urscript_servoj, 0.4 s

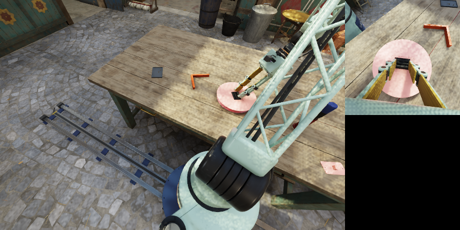R joints 70 38 116 25 54 30, 321 -475 68, 18 50 -85, 88 -47 -9, 48. Torso joints 6. Base. Camera 41 174 664, 48 -29 -83, -51 -86 0
servoj([1.2281, 0.6652, 2.0240, 0.4296, 0.9419, 0.5229])
rq_move(186)
set_torso([0.006])
set_base([0.000, 0.000, 0.0000])

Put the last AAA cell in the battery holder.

servoj([1.2443, 0.6549, 2.0528, 0.4795, 0.9045, 0.4507])
rq_move(192)
